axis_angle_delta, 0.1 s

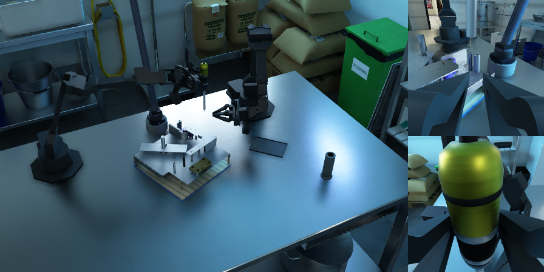R 194 161 336, -13 94 -32, 99 14 1, 34. L 212 196 149, -46 -87 -19, -88 47 -3, 13. Camera 1635 -504 1308, -71 32 -63, 42 91 -1

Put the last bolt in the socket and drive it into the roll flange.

right position: 0.6 -1.0 0.5; rotation: -0.34 -0.80 0.49 0.3; gripper: 2.9
left position: 0.0 1.3 -0.7; rotation: 0.43 -0.72 -0.55 8.0
